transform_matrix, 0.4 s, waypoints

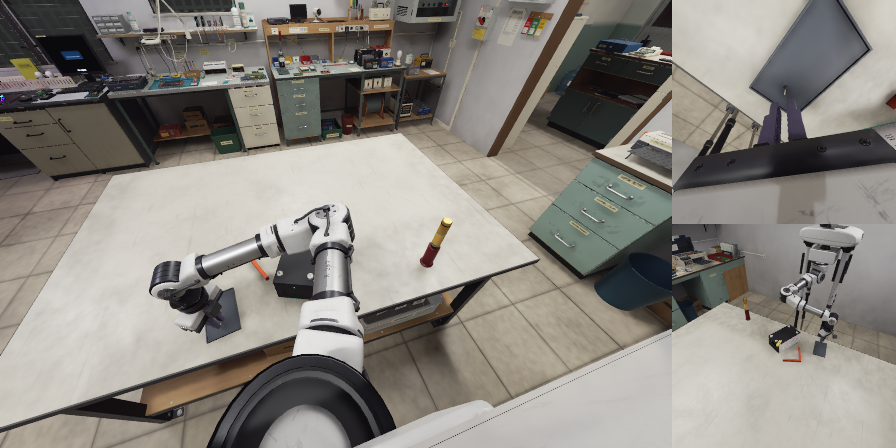R 579 225 52, -4 -7 -100, 88 -48 0, 10. Base. Head -17 47. Camera 247 -24 712, 66 -20 -73, -29 -96 0
matrix: 0.474 0.880 -0.040 0.579 0.877 -0.475 -0.069 0.225 -0.080 -0.002 -0.997 0.052; gripper: 0.010
base: 0.000 0.000 0.000
head: -0.298 0.813

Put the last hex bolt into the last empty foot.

matrix: 0.724 0.687 -0.062 0.595 0.685 -0.726 -0.061 0.238 -0.087 0.002 -0.996 0.023; gripper: 0.020
head: -0.296 0.813
